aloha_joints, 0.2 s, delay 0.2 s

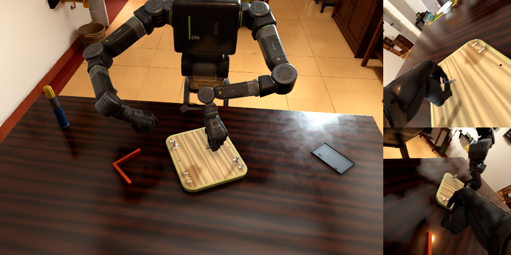R joints 64 44 -68 76 114 -85 -85, 451 -205 110, -7 7 -99, -36 93 9, 6, tips 17 32 106, 18 62 108, 6 43 74, -10 40 65, -22 39 59. L joints 68 21 -96 101 26 -95 111, 479 68 59, 8 3 -100, -89 -44 -9, 0, tips 17 -39 106, 19 -50 108, 6 -45 63, -10 -43 56, -22 -41 51. Torso joints 307. Base. Camera 1299 78 943, -73 -8 -68, -11 99 -1
[1.194, 0.372, -1.669, 1.760, 0.454, -1.655, 1.930, 0.00, 0.017, -0.039, 0.106, 0.019, -0.050, 0.108, 0.006, -0.045, 0.063, -0.010, -0.043, 0.056, -0.022, -0.041, 0.051, 1.122, 0.770, -1.193, 1.325, 1.986, -1.479, -1.488, 0.06, 0.017, 0.032, 0.106, 0.018, 0.062, 0.108, 0.006, 0.043, 0.074, -0.010, 0.040, 0.065, -0.022, 0.039, 0.059, 0.307, 0.000, 0.000, 0.000]

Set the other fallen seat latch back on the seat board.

[1.234, 0.413, -1.582, 1.753, 0.677, -1.474, 1.722, 0.00, 0.018, -0.045, 0.103, 0.020, -0.045, 0.105, 0.006, -0.045, 0.063, -0.010, -0.043, 0.056, -0.021, -0.041, 0.051, 1.078, 0.784, -1.106, 1.404, 2.055, -1.449, -1.688, 0.06, 0.018, 0.032, 0.106, 0.018, 0.062, 0.107, 0.006, 0.043, 0.074, -0.010, 0.040, 0.065, -0.021, 0.039, 0.059, 0.306, 0.000, 0.000, 0.000]
